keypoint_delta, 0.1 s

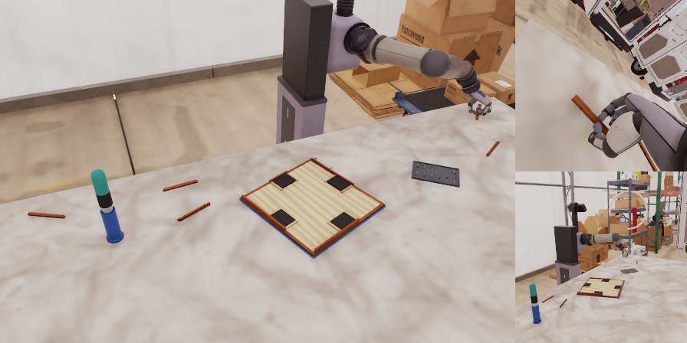R 844 893 1507, -1 100 1, 92 1 -40, 0, tips 15 30 90, 15 49 91, 5 38 53, -9 36 46. Base. Camera 914, 0 61 79, 100 0 0

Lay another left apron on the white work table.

R503500504506499500495499498t500505497i501495497m500500500r500500500
